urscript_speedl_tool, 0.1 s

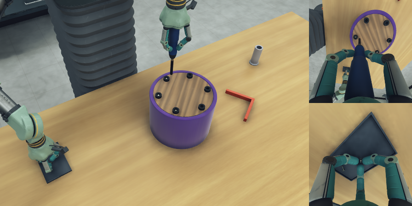R -396 970 531, 0 100 0, -63 0 -77, 11, tips 0 -14 132, 12 7 133, -12 7 132. L 64 601 771, -1 100 -2, 97 0 -24, 22, tips 0 19 146, 20 -13 147, -12 -7 146. Base. Camera 973, 0 76 65, 100 0 0

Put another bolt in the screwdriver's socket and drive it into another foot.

speedl(in_tool([0.000, 0.000, 0.000, 0.00, 0.00, 0.00]), a=5) # right
rq_move(248) # right
set_thumb([0.000, 0.029, -0.003]) # right
set_index([-0.021, -0.010, -0.003]) # right
set_middle([0.016, -0.011, 0.000]) # right
speedl(in_tool([0.000, 0.000, 0.000, 0.00, 0.00, 0.00]), a=5) # left
rq_move(243) # left
set_thumb([0.000, 0.000, 0.000]) # left
set_index([0.000, 0.000, 0.000]) # left
set_middle([0.000, 0.000, 0.000]) # left
set_base([0.000, 0.000, 0.00])
